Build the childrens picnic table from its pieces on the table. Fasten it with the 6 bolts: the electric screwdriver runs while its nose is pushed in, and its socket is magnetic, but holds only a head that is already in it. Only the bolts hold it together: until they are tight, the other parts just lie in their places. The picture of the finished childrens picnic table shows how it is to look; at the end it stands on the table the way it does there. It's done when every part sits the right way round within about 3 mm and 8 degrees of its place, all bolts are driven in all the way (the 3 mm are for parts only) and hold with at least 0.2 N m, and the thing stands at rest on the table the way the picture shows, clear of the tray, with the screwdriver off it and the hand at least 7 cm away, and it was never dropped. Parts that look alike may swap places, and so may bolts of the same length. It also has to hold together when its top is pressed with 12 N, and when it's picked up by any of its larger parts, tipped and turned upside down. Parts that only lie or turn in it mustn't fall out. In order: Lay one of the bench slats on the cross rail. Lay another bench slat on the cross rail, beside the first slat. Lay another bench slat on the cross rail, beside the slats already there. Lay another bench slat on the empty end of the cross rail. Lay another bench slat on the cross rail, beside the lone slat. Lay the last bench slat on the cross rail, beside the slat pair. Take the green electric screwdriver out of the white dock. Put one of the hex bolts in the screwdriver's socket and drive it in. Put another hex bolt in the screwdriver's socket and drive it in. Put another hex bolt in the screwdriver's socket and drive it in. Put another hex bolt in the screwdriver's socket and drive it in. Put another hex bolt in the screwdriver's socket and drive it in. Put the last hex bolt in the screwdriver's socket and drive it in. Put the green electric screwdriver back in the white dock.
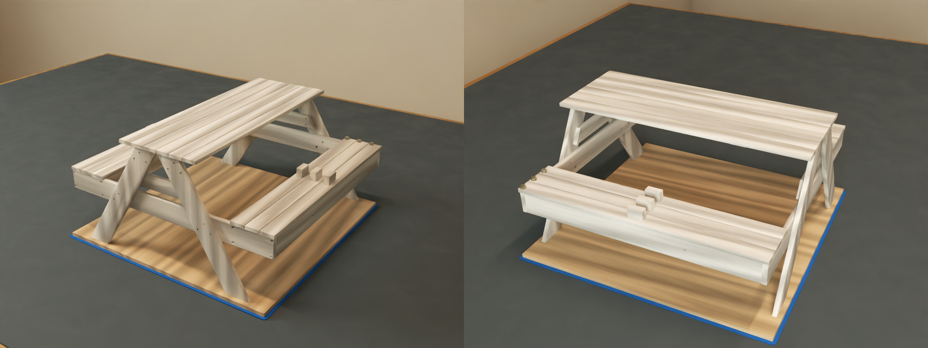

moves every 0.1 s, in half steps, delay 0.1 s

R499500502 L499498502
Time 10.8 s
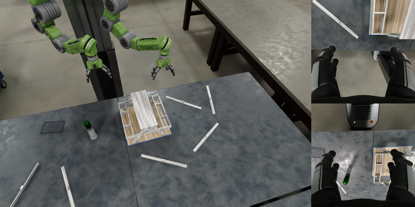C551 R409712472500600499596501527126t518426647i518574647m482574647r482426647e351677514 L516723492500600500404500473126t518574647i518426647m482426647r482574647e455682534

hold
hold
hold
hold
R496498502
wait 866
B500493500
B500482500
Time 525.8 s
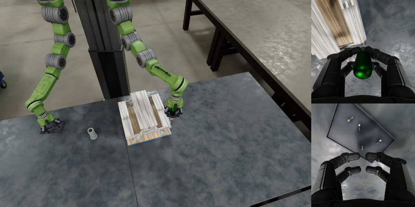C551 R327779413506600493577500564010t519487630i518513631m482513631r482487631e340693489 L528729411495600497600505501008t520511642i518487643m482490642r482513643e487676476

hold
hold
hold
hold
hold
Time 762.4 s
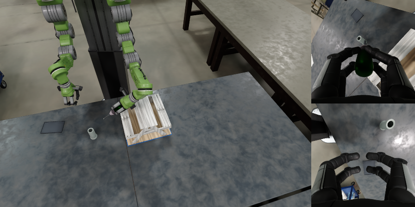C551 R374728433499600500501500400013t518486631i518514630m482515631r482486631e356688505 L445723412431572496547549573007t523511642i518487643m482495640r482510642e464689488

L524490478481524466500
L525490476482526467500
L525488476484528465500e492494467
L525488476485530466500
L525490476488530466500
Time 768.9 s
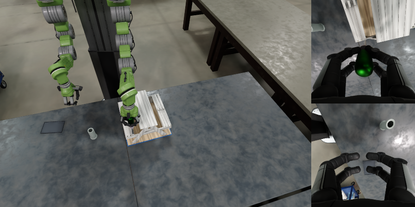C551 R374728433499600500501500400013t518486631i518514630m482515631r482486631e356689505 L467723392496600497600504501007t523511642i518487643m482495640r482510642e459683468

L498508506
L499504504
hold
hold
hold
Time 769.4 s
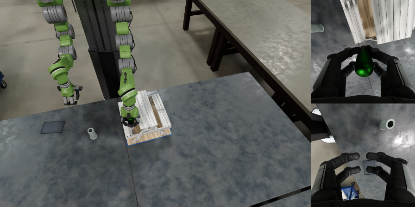C551 R374728433499600500501500400013t518486631i518514630m482515631r482486631e356689505 L467726393496600497600504501007t523511642i518487643m482495640r482510642e459685469

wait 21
L498498503
hold
L498500503
L500500503
L500500503
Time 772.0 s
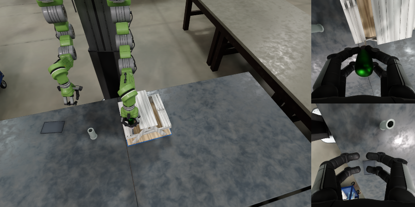C551 R374728433499600500501500400013t518486631i518514630m482515631r482486631e356689505 L467726393496600497600504501007t523511642i518487643m482495640r482510642e458685469

L500502503
L500504503
L500496503
hold
hold
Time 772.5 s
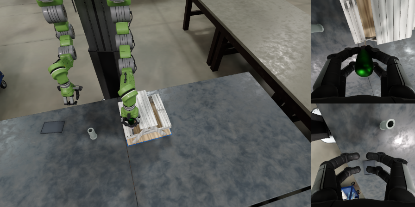C551 R373728434499600500501500400013t518486631i518514630m482515631r482486631e356689505 L467726393496600497600504501007t523511642i518487643m482495640r482510642e459685468

hold
hold
hold
L499496504
hold
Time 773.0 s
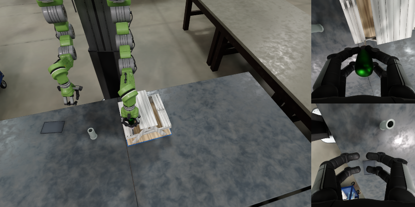C551 R374728433499600500501500400013t518486631i518514630m482515631r482486631e356689505 L467726393496600497600504501007t523511642i518487643m482495640r482510642e459685469

hold
L499498502
hold
hold
hold
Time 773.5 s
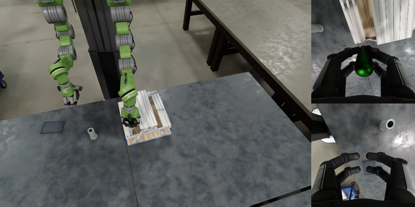C551 R374728433499600500501500400013t518486631i518514630m482515631r482486631e356689505 L467727393496600497600504501007t523511642i518487643m482495640r482510642e459685469

hold
hold
hold
hold
hold
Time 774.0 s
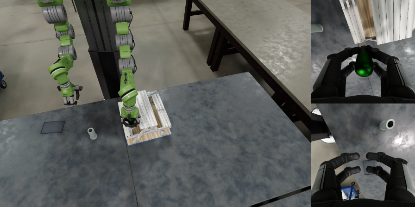C551 R374728433499600500501500400013t518486631i518514630m482515631r482486631e356689505 L467727393496600497600504501007t523511642i518487643m482495640r482510642e459685469

hold
hold
hold
hold
hold
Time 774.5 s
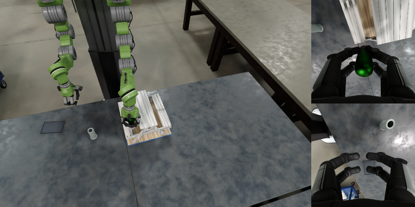C551 R374728433499600500501500400013t518486631i518514630m482515631r482486631e356689505 L467727393496600497600504501007t523511642i518487643m482495640r482510642e459685469

hold
hold
hold
hold
hold
hold
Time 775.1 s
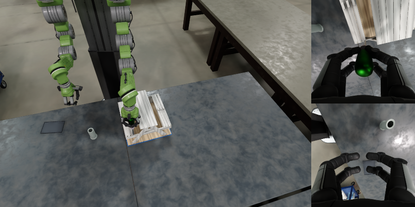C551 R374728433499600500501500400013t518486631i518514630m482515631r482486631e356689505 L467727393496600497600504501007t523511642i518487643m482495640r482510642e459685469

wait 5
L498494503
L498492503
L498490503
hold
L499496504
L499500504
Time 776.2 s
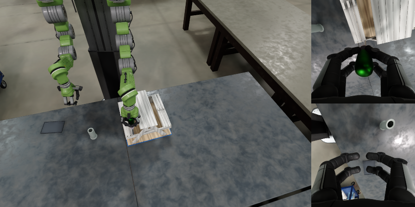C551 R374728433499600500501500400013t518486631i518514630m482515631r482486631e356689505 L467726393496600497600504501007t523511642i518487643m482495640r482510642e459685469

hold
L499500502
L499500502
L498500503
L498498503
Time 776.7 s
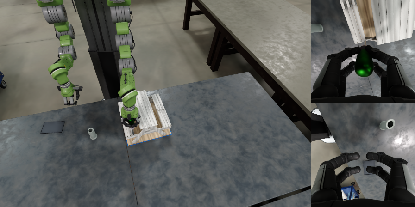C551 R374728433499600500501500400013t518486631i518514630m482515631r482486631e356689505 L467727393496600497600504501007t523511642i518487643m482495640r482510642e459685469

L498498503
L498500503
L499500502
L499500502
hold
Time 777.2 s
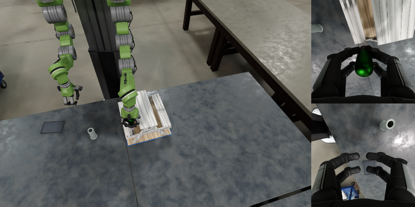C551 R374728433499600500501500400013t518486631i518514630m482515631r482486631e356689505 L467728393496600497600504501007t523511642i518487643m482495640r482510642e458685469

L499500504
L499502504
L499504504
hold
L499496502
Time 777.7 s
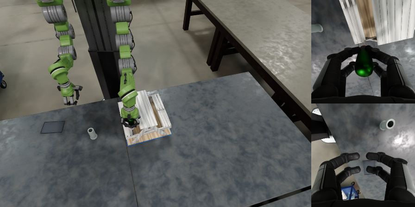C551 R373728434499600500501500400013t518486631i518514630m482515631r482486631e356689505 L467728393496600497600504501007t523511642i518487643m482495640r482510642e459685469

hold
hold
hold
hold
hold
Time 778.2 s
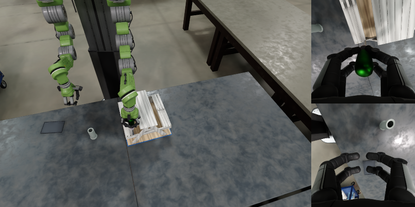C551 R374728433499600500501500400013t518486631i518514630m482515631r482486631e356689505 L467728392496600497600504501007t523511642i518487643m482495640r482510642e458685469

hold
hold
hold
hold
hold
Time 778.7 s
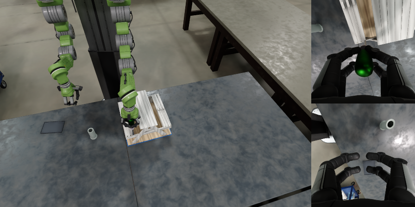C551 R374728433499600500501500400013t518486631i518514630m482515631r482486631e356689505 L467728393496600497600504501007t523511642i518487643m482495640r482510642e458685469

hold
hold
hold
hold
hold
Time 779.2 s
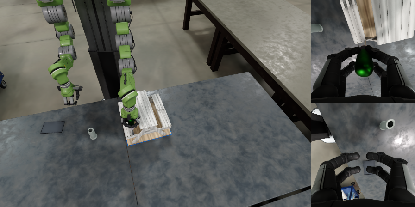C551 R374728433499600500501500400013t518486631i518514630m482515631r482486631e356689505 L467728393496600497600504501007t523511642i518487643m482495640r482510642e458685469

hold
hold
hold
hold
hold
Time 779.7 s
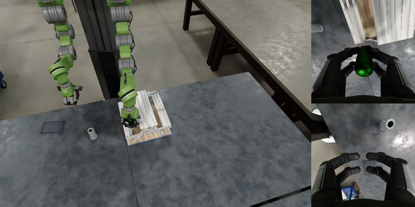C551 R374728433499600500501500400013t518486631i518514630m482515631r482486631e356689505 L467728393496600497600504501007t523511642i518487643m482495640r482510642e458685469

hold
hold
L499498504
L499502504
L499510504
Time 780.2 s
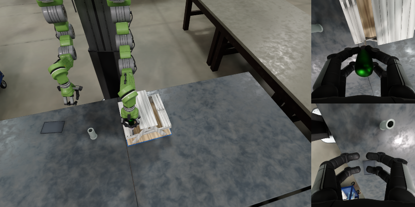C551 R374728433499600500501500400013t518486631i518514630m482515631r482486631e356689505 L467728393496600497600504501007t523511642i518487643m482495640r482510642e458685469

L499516504
L499514504
hold
hold
hold
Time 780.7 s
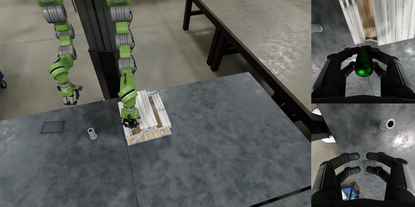C551 R373728434499600500501500400013t518486631i518514630m482515631r482486631e357689505 L467729393496600496600504501007t523511642i518487643m482495640r482510642e458686469

L499510504
hold
L499510504
L499512504
hold
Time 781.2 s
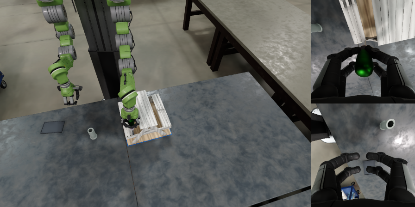C551 R373728434499600500501500400013t518486631i518514630m482515631r482486631e356689505 L467729393496600496600504501007t523511642i518487643m482495640r482510642e458686469

hold
hold
L499512504
L501514506
hold
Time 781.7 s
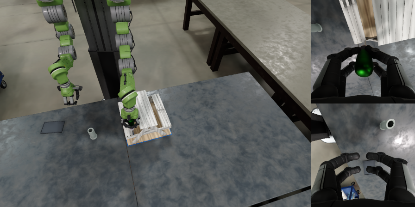C551 R373728434499600500501500400013t518486631i518514630m482515631r482486631e356689505 L467729392496600496600504501007t523511642i518487643m482495640r482510642e458686469

hold
L499512504
hold
hold
hold
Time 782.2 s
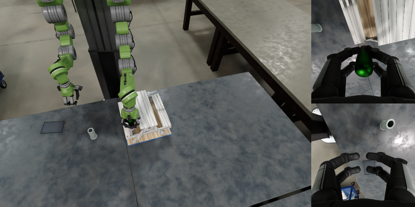C551 R373728434499600500501500400013t518486631i518514630m482515631r482486631e357689505 L467730392496600496600504501007t523511642i518487643m482495640r482510642e458686469

hold
L501512506
hold
hold
hold
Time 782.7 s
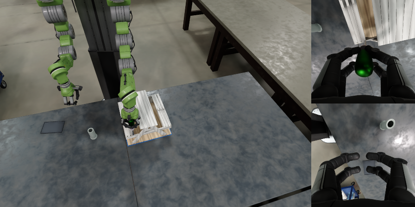C551 R373728434499600500501500400013t518486631i518514630m482515631r482486631e356689505 L467730393496600496600504501007t523511642i518487643m482495640r482510642e458686469

hold
hold
L499512504
hold
hold
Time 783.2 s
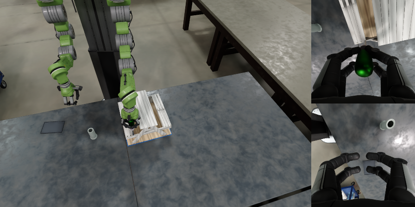C551 R373728434499600500501500400013t518486631i518514630m482515631r482486631e356689505 L467730392496600496600504501007t523511642i518487643m482495640r482510642e458686469

L501512506
L501514506
hold
hold
hold
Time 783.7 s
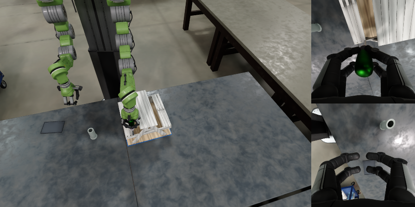C551 R373728434499600500501500400013t518486631i518514630m482515631r482486631e356689505 L467730392496600496600504502007t523510642i518487643m482496640r482510642e459686469

hold
hold
hold
L499510504
L498504506
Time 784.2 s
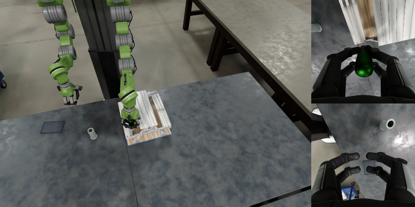C551 R373728434499600500501500400013t518486631i518514630m482515631r482486631e356689505 L467730392496600496600504501007t523510642i518487643m482496640r482510642e459686469

L499498504
L501494506
L499490504
L499486504
L498476499
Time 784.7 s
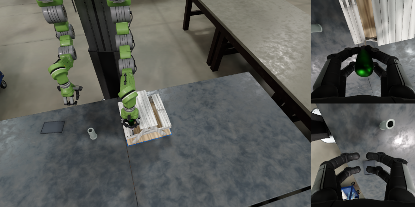C551 R374728433499600500501500400013t518486631i518514630m482515631r482486631e357689505 L467729393496600497600504501007t523510642i518487643m482496640r482510642e458686469

L500464493
L499470494
L497484500
hold
hold
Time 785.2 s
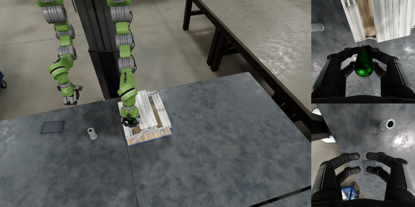C551 R374728434499600500501500400013t518486631i518514630m482515631r482486631e356689505 L467724391496600497600504501007t523510642i518487643m482496640r482510642e459683467

L499498502
hold
hold
hold
hold
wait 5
